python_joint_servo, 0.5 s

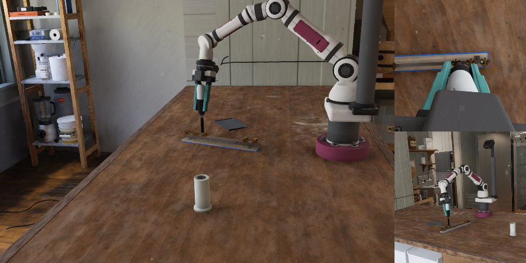R joints 14 44 75 -2 70 -108, 500 -66 138, 10 23 -97, 91 -41 0, 30. Camera 206 1356 516, 20 -93 -31, -98 -20 -4
arm.servo_j([0.251, 0.774, 1.308, -0.041, 1.215, -1.885])
arm.gripper.move(0.030)

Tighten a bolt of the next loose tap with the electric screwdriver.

arm.servo_j([0.249, 0.776, 1.299, -0.046, 1.221, -1.881])
arm.gripper.move(0.000)
